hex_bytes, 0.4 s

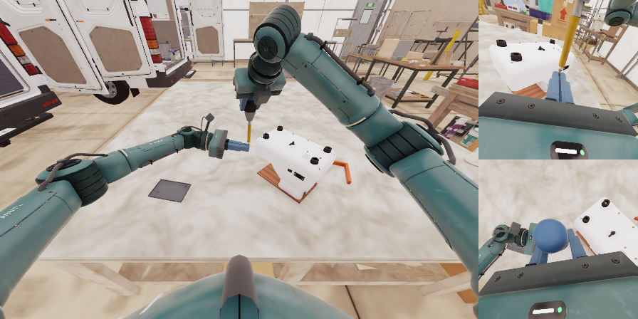R 31 178 457, -15 79 60, 97 0 25, 36. L 23 327 454, 99 13 -9, -9 0 -100, 2. Base. Head 0 40. Camera 540, 0 64 77, 100 0 0

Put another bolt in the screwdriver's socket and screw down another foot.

800800800800800800C2E8567F07F0800800800FFF800800800800800
